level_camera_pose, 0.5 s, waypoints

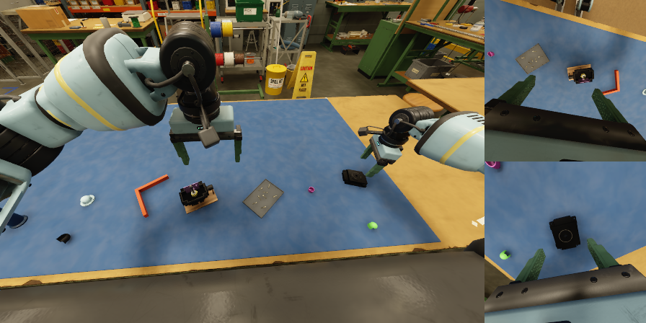R 485 487 394, -1 100 0, 25 0 97, 82. L -72 286 253, 0 100 0, -100 0 -7, 110. Base. Head -4 50. Camera 1348, 0 77 64, 100 0 0
R621622348499600500525500597082 L482572313500600500400500493110 B500500500 E500500

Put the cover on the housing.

R621641349
